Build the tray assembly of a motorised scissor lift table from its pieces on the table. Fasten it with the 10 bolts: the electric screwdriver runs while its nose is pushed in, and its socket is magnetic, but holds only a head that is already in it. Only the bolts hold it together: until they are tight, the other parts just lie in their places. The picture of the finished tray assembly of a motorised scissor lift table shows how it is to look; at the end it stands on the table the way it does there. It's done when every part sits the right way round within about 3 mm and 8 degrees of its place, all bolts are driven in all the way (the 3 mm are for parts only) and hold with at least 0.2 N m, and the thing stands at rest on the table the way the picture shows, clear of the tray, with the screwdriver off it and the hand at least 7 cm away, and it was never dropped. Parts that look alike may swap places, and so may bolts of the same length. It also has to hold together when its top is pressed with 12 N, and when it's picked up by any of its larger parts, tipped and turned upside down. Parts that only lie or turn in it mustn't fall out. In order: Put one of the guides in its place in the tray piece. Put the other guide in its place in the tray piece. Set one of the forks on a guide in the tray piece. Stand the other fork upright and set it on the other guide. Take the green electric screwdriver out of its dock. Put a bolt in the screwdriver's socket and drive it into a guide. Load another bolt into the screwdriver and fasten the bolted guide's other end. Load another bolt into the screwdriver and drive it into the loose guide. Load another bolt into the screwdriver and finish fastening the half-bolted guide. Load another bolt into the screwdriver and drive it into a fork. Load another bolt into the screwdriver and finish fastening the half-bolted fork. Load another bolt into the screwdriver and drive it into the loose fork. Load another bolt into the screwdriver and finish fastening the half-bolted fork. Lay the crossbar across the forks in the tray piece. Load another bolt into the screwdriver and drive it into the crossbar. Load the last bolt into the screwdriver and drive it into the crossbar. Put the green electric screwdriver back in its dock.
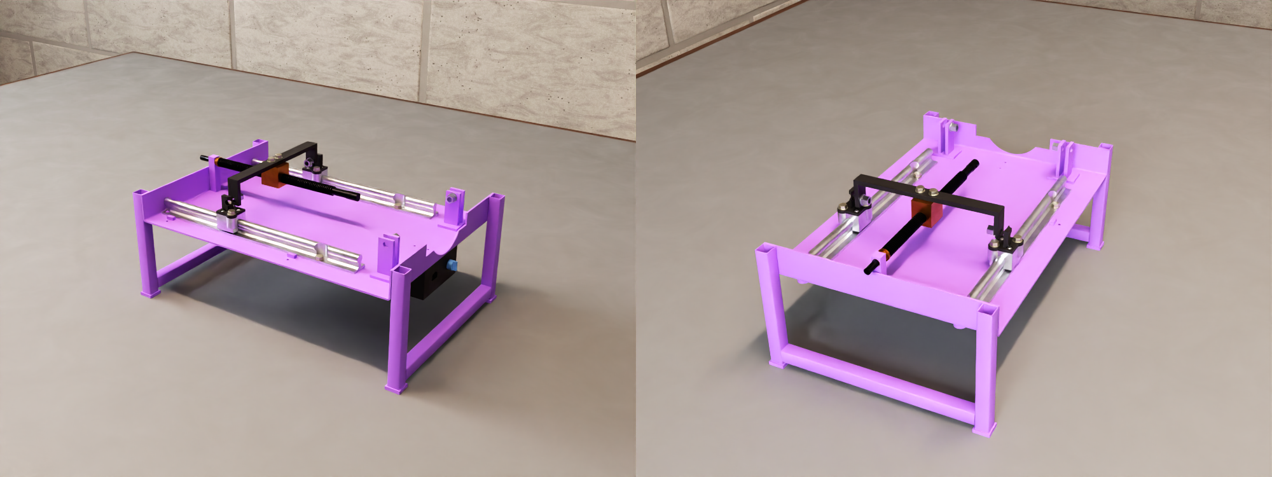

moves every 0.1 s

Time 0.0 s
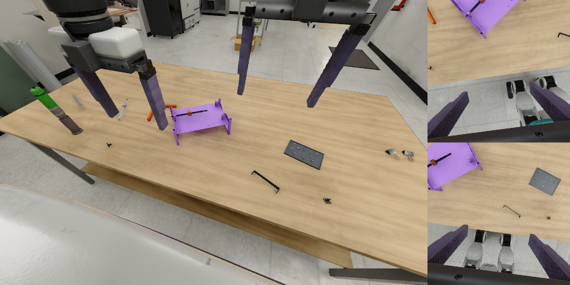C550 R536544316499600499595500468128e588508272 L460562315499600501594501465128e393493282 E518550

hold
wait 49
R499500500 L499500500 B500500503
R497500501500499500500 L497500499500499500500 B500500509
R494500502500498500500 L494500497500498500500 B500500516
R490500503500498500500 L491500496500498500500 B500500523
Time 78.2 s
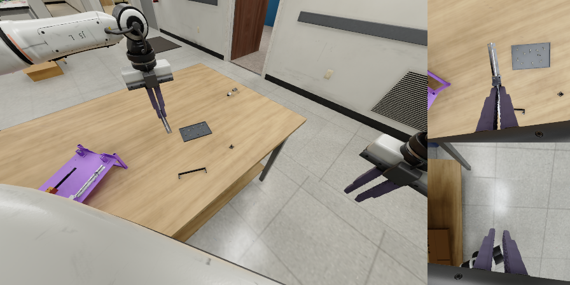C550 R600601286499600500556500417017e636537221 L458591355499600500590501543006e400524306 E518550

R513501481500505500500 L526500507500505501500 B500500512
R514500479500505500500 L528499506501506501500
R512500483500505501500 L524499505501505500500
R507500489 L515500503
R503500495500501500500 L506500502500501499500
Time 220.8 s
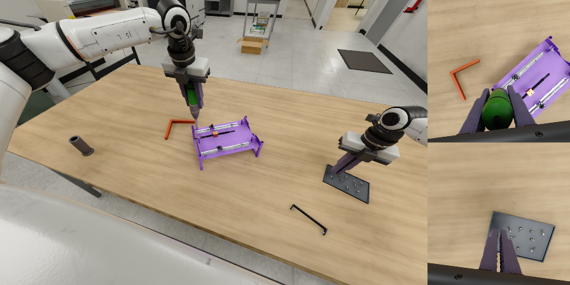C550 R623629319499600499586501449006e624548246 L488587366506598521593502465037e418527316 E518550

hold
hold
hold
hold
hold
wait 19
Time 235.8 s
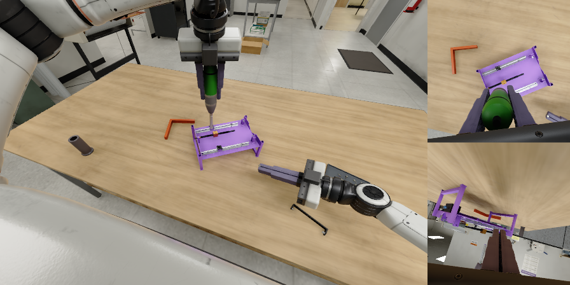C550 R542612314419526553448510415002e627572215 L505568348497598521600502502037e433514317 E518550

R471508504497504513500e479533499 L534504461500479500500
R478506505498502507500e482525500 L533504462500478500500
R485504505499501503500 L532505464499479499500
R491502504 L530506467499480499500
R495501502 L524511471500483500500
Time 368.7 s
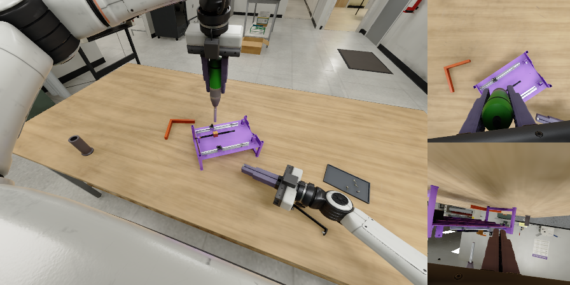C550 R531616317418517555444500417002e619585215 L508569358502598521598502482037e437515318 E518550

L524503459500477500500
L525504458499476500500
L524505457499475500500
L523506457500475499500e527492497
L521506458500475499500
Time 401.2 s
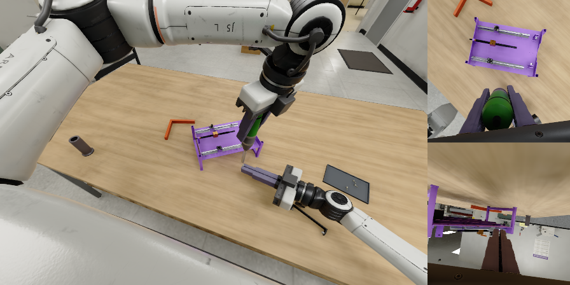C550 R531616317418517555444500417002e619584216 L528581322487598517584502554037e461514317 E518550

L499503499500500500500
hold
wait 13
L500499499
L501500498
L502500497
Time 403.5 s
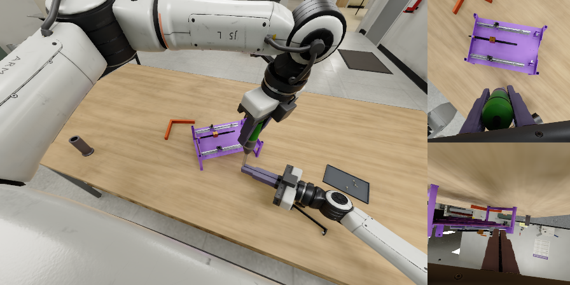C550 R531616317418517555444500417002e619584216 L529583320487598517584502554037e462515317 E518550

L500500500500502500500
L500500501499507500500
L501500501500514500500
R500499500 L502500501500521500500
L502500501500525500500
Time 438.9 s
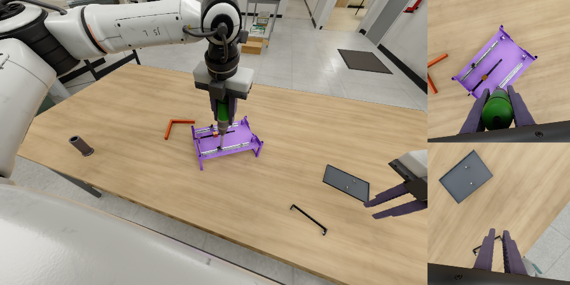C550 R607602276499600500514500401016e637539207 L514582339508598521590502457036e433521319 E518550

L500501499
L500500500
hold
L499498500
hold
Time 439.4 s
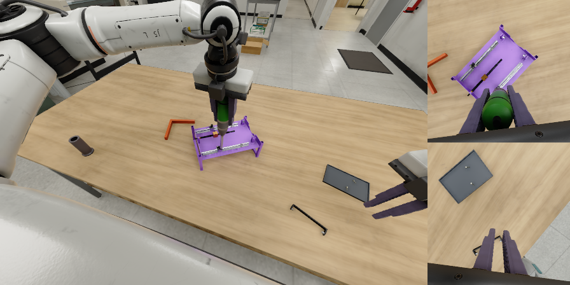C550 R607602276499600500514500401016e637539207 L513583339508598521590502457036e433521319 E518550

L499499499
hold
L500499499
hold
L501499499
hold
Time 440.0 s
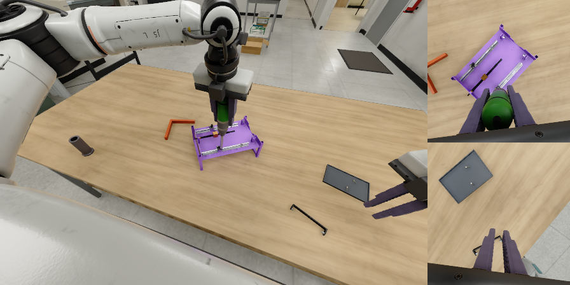C550 R607602276499600500514500401016e637539207 L514583339508598521590502457036e433521319 E518550

L501499500
Le500497499
L500499501
hold
hold
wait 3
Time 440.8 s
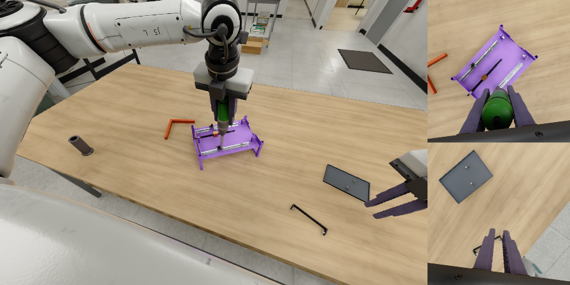C550 R607601276499600500514500401016e637538207 L514582339508598520590502457036e433520319 E518550

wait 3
L499500499
L499502499
L499504500
L500506500
L500507500
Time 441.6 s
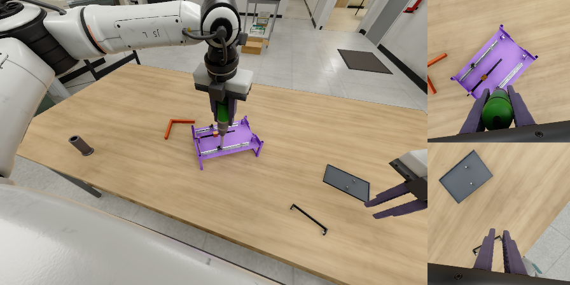C550 R607601276499600500514500401016e637539207 L514583339508597521590502457036e433521319 E518550

hold
L499505500
L499505500
L499506500
hold
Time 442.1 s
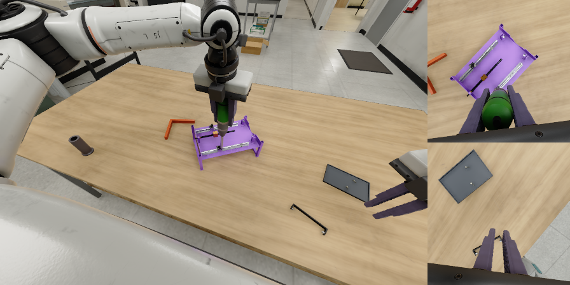C550 R607601276499600500514500401016e637539208 L514584339508597521590502457036e433521319 E518550

hold
hold
hold
L500506500
hold
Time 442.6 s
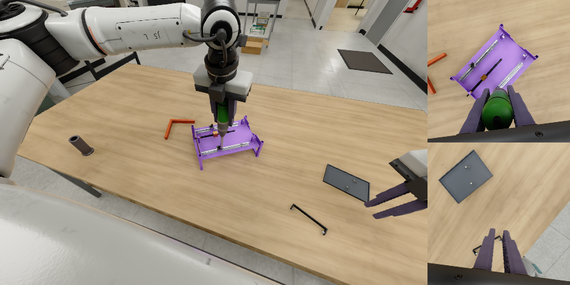C550 R607601276499600500514500401016e637539208 L514584339508597521590502457036e433521319 E518550

L499506500
hold
L499506499
hold
L500506500
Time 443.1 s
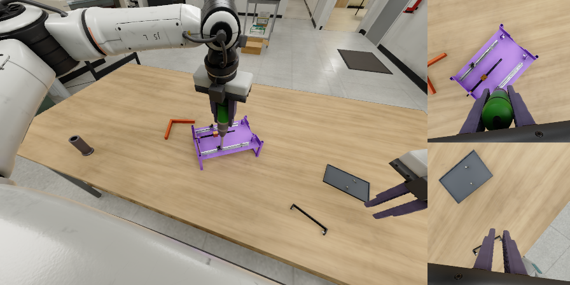C550 R607601276499600500514500401016e637538208 L514584339508597521590502457036e433521319 E518550

hold
hold
L499506500
hold
hold
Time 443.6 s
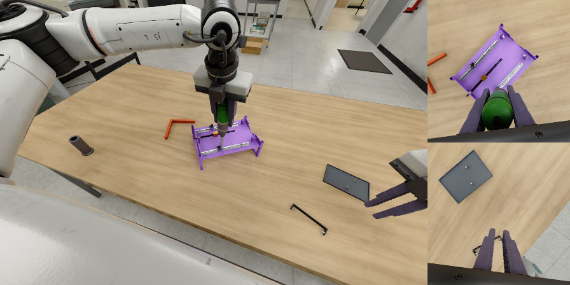C550 R607601276499600500514500401016e637539208 L514584339508597521590502457036e433521319 E518550

hold
hold
L500505500
hold
hold
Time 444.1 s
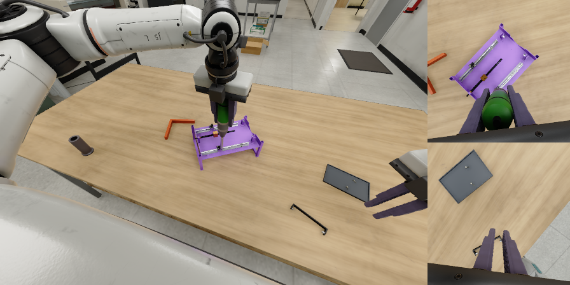C550 R607601276499600500514500401016e637539208 L514584339508598521590502457036e433521319 E518550

hold
hold
hold
hold
hold
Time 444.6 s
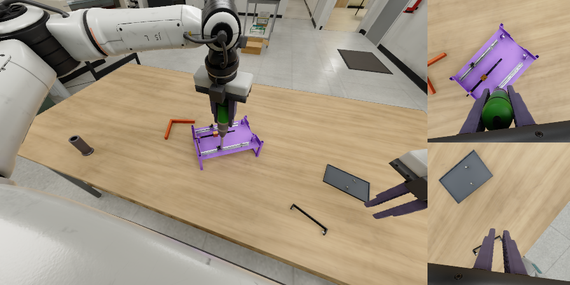C550 R607601276499600500514500401016e637538208 L514584339508598521590502457036e433521319 E518550

hold
hold
hold
L500506500
L500504500
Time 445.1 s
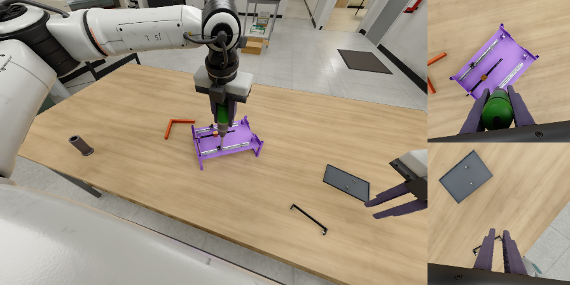C550 R607601276499600500514500401016e637538208 L514584339508598521590502457036e433521320 E518550

hold
hold
L499502500
L499499500
L499497500
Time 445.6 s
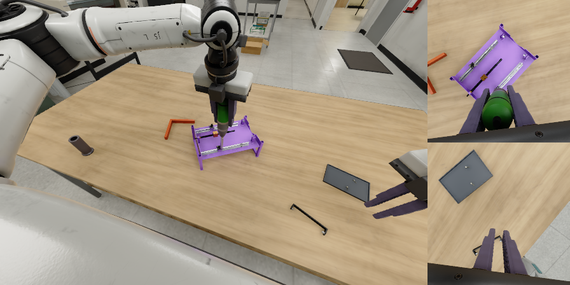C550 R607601276499600500514500401016e637538207 L514584339508598521590502457036e433521319 E518550

L500497500
hold
hold
L500500500
L499502500
L499504500
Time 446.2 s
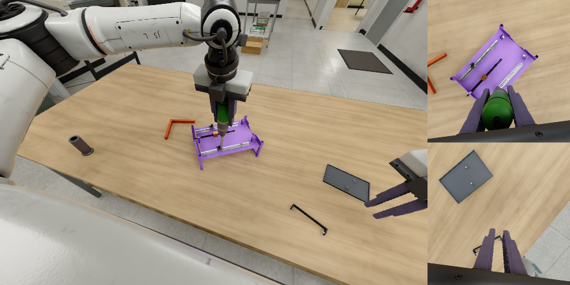C550 R607601276499600500514500401016e637538207 L514584339508598521590502457036e433521319 E518550

L499506500
hold
hold
hold
hold
hold
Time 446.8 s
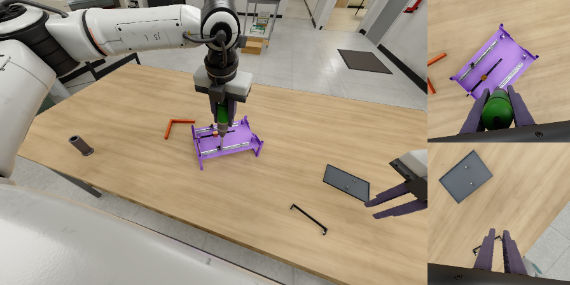C550 R607601276499600500514500401016e637538208 L514584339508597521590502457036e432521319 E518550

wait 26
L499501500500499501500
L499497500500497501500
L499489500500497500500
L500479500500497500500
L501467500
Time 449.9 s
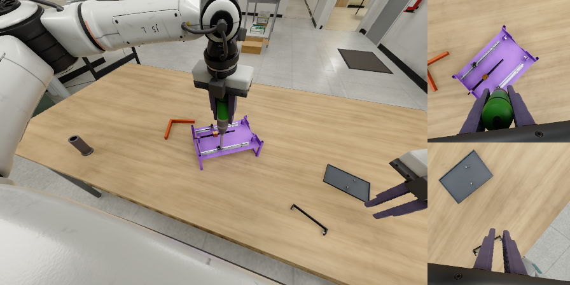C550 R607601276499600500514500401016e637538207 L513581339507598521592502460036e433519319 E518550

L502464499500501501500
L501467499500503500500
L500473500500504500500
L499483500
L500492500
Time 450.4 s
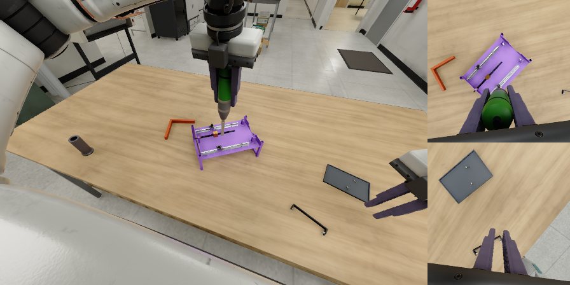C550 R607601276499600500514500401016e637538207 L514565339507598520590502457036e435513317 E518550

hold
hold
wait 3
L499499499 B500500503
R497500504500499500500 L495499500 B500500514
R492500512500497500500e499497515 L486499501500497500500e486498497 B500500530
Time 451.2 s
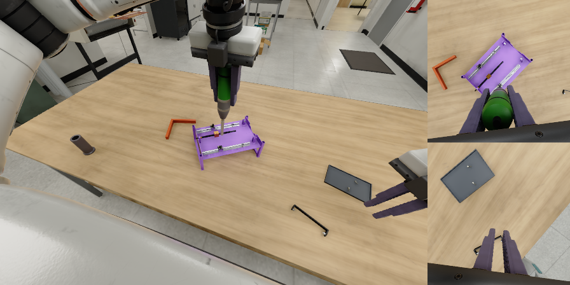C550 R606602277498600500515500401016e637539208 L513564339507598521590503457036e434513317 E518550

R487500520500494500500 L476499502500495499500 B500500546
R484499523500493500500 L471498502500494499500 B500500558
R485500519500495500500 L474499501500494500500 B500500563
R491500513500497499500 L484499500500496501500 B500500561
R498500504 L495498499 B500500554
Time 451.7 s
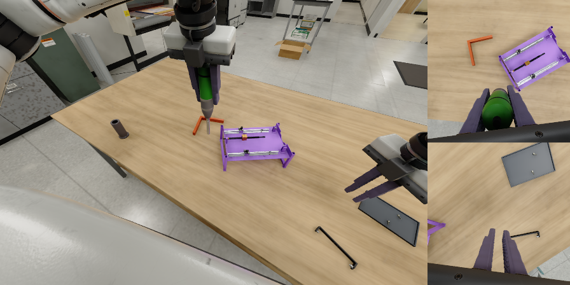C550 R600602286498600499524500403016e635538224 L501564340506597522594502466036e421513313 E518550

R504500495501501500500 L506498499499501501500 B500500542
R510500487501503501500 L517498498500504500500 B500500526
R514500479501505500500 L526499498500506500500
R515500476500506500500 L528499498500506500500
R513500481500505500500 L523498497500505500500
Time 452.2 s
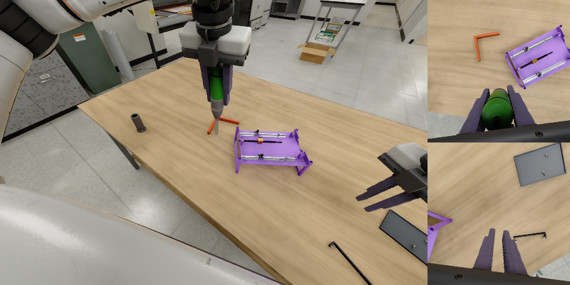C550 R604601280499600500519500402016e637538211 L509564339507598520592502460036e432513317 E518550

R507500489500503500500 L513498498501503500500
hold
R500500499500501500500 L501499500
hold
hold
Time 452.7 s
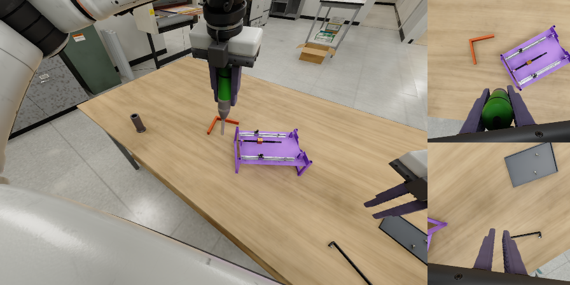C550 R606602276499600500514501401016e637538207 L514564339507598521590502457036e435512317 E518550

hold
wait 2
E494500
E474500
E445500
E422500
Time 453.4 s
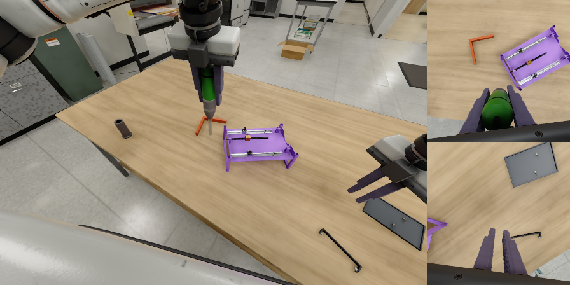C550 R602602286499600500524500403016e638538220 L503564339505598521594502466036e427512310 E513550

E418500
E437500
hold
hold
hold
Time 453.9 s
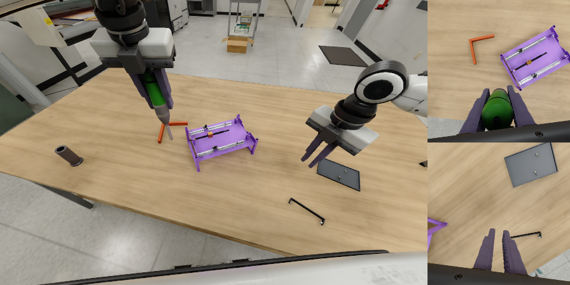C550 R580602313499600500552500415016e635538261 L470564334498598522600502496036e406512283 E495550

hold
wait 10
R500499500
R500496500
R500492499
R501489498499499501500
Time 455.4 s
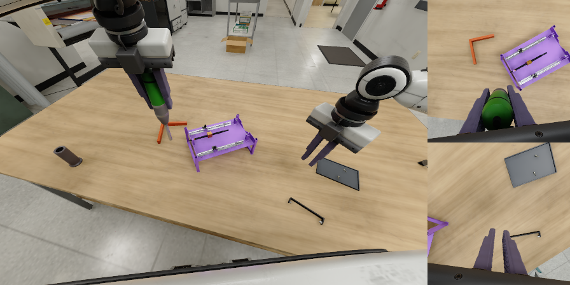C550 R580599313499600500553501415016e635538262 L469564334498598522600502496036e406512283 E495550

R501489496497498503500
R503495493493497506500
R504503489489496509540
R505513486486494513540
R507521483484492515540
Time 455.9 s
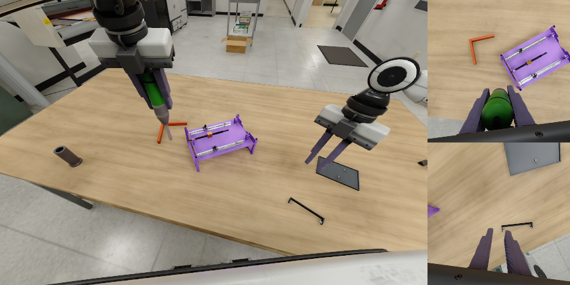C550 R582601307482596480560495420035e636538259 L469564334498598522600502496036e406512283 E495550

R508523482484492517540
R507523482484493518540
R508523483484493518540
R508523483484492518540
R507523484485493518524
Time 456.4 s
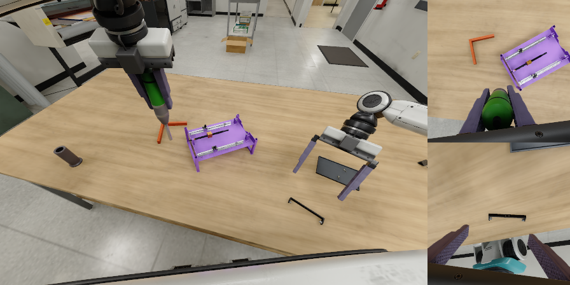C550 R586612299459577451572495431125e635544261 L469564334498598522600502496036e406512283 E495550

R506523485487494516500
R506522488490496513500
R505518492493497509500
R503514495497498505500
R501509497499499501500
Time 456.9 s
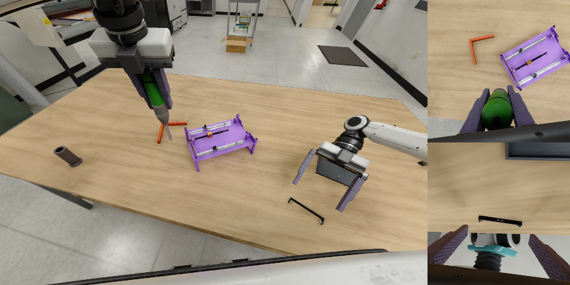C550 R589623293447556436577501437128e629553268 L469564334498598522600502496036e405512282 E495550

R500504499
hold
R500500500500500500500
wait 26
R500501499
R499503497
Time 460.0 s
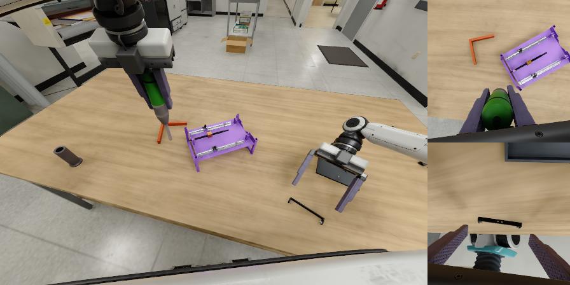C550 R589624293448556436577500437128e629554268 L469564334498598522600502496036e406512283 E495550

R497506495
R494511492
R492514490
R493512490e501500498
R494509491
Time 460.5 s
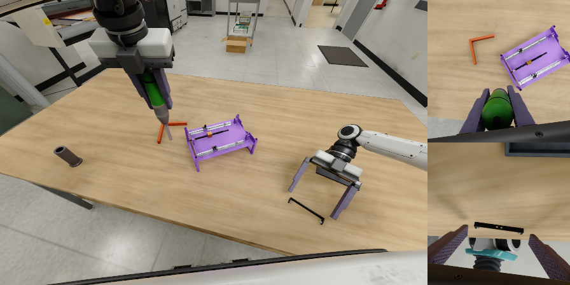C550 R586629289448556436578500437128e630555267 L469564334498598522600502496036e406512283 E495550

R494507493
R495506493
R497504496
R498502498
R499501499
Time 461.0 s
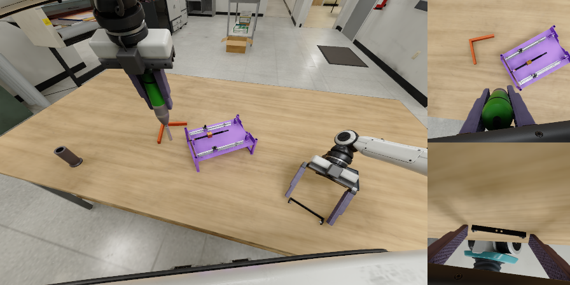C550 R583633286448556436577500437128e630555266 L469565334498598522600502496036e405513283 E495550

hold
R500500500500500500460
R500500500500500500460
R500500500500500500460
R500500500500500500460
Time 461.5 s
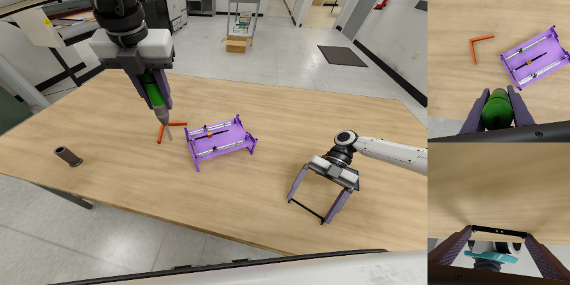C550 R583633286448556436578500437112e630555266 L469565334498598522600502496036e405513283 E495550

R500500500500500500490
R500500500500500500490
R500500500500500500490
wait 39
R500497500
R500492500
R499484500501499501500
R497477501503498503500
R495470505507495506500
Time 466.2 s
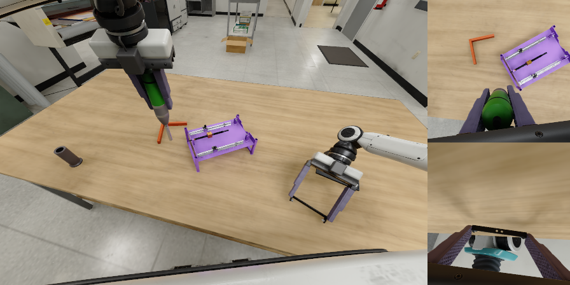C550 R582626286448557437578503438112e632553264 L469565334498598522600502496036e405513283 E495550

R493465508510492509500
R489460511514488513500
R485457512517486516500
R484456512519485516500
R485457512520484516500
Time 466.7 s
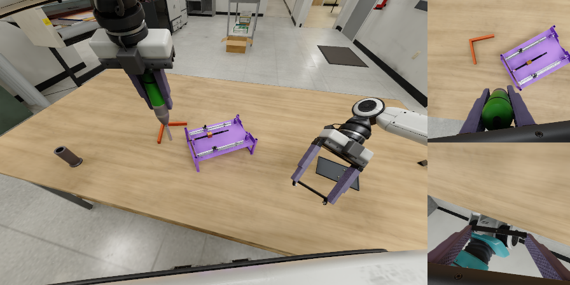C550 R576604292447562442585538463112e635546261 L469565334498598522600502496036e405513283 E495550

R483459514520484516500
R480463516519484515500e497492508
R476471519519483514500
R472479522520482514500
R467489525520482514500
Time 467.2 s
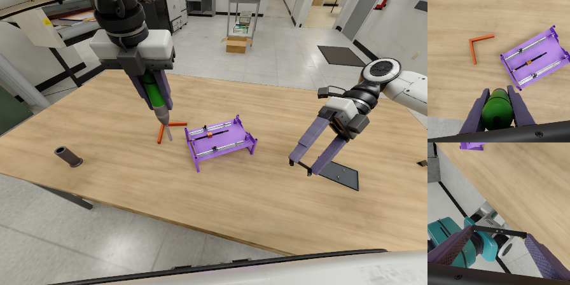C550 R564587302447569450574566512112e632544267 L469565334498598522600503496036e405513283 E495550

R463496528520483513500
R461500530520483512500
R460501531521482512500e477503529
R460501531521482511500
R461501530521482510500
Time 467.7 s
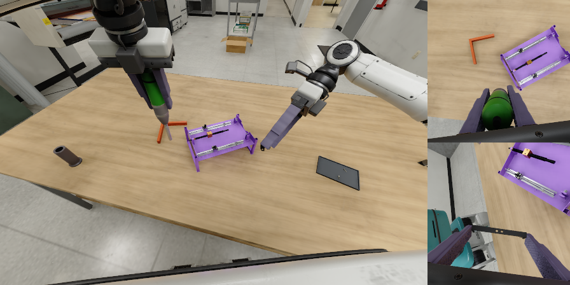C550 R545586317447573458549567556112e619546283 L469564334498598522600503496036e406512283 E495550

R461501530521481510500
R461502531521481510500
R461502531521481509500
R462502530521480508500
R464505529521480508500
